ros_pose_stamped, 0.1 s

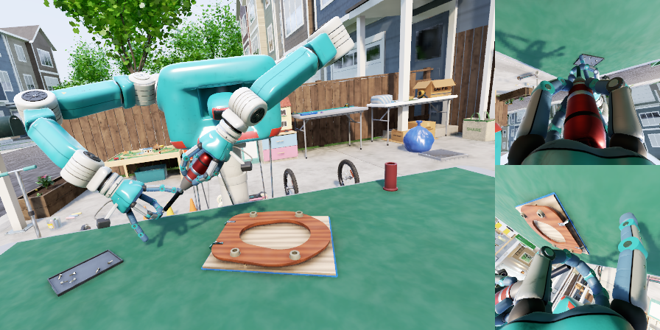R 411 -202 115, -7 70 -71, -99 -10 0, 0, tips 0 -5 110, 78 0 121, 0 6 110, -75 0 122. L 424 -104 210, -10 -71 -70, 90 23 -37, 28, tips 0 24 122, 18 0 122, 0 -18 123, -24 0 122. Base. Camera 1055 -23 382, -96 8 -25, 12 99 -12
right_pose: {position: {x: 0.4108, y: -0.2020, z: 0.1149}, orientation: {x: -0.687, y: 0.618, z: 0.283, w: 0.257}}
right_gripper: {position: 0.0000}
right_thumb: {thumb_x: 0.0000, thumb_y: -0.0051, thumb_z: 0.1103}
right_index: {index_x: 0.0781, index_y: 0.0000, index_z: 0.1211}
right_middle: {middle_x: 0.0000, middle_y: 0.0057, middle_z: 0.1104}
right_ring: {ring_x: -0.0749, ring_y: 0.0000, ring_z: 0.1222}
left_pose: {position: {x: 0.4244, y: -0.1036, z: 0.2104}, orientation: {x: 0.512, y: 0.766, z: -0.350, w: 0.166}}
left_gripper: {position: 0.0280}
left_thumb: {thumb_x: 0.0000, thumb_y: 0.0238, thumb_z: 0.1222}
left_index: {index_x: 0.0177, index_y: 0.0000, index_z: 0.1223}
left_middle: {middle_x: 0.0000, middle_y: -0.0176, middle_z: 0.1226}
left_ring: {ring_x: -0.0237, ring_y: 0.0000, ring_z: 0.1218}
base: {forward: 0.0000, left: 0.0000, turn_left: 0.000}

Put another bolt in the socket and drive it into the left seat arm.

right_pose: {position: {x: 0.4108, y: -0.2020, z: 0.1153}, orientation: {x: -0.687, y: 0.618, z: 0.283, w: 0.257}}
right_thumb: {thumb_x: 0.0000, thumb_y: -0.0012, thumb_z: 0.1070}
right_index: {index_x: 0.0783, index_y: 0.0000, index_z: 0.1210}
right_middle: {middle_x: 0.0000, middle_y: -0.0018, middle_z: 0.1047}
right_ring: {ring_x: -0.0748, ring_y: 0.0000, ring_z: 0.1222}
left_pose: {position: {x: 0.4236, y: -0.1062, z: 0.2085}, orientation: {x: 0.513, y: 0.766, z: -0.350, w: 0.167}}
left_gripper: {position: 0.0136}
left_thumb: {thumb_x: 0.0010, thumb_y: -0.0061, thumb_z: 0.1032}
left_index: {index_x: -0.0193, index_y: 0.0020, index_z: 0.0933}
left_middle: {middle_x: 0.0030, middle_y: 0.0184, middle_z: 0.0946}
left_ring: {ring_x: 0.0173, ring_y: 0.0010, ring_z: 0.0898}
base: {forward: -0.0001, left: 0.0000, turn_left: 0.000}
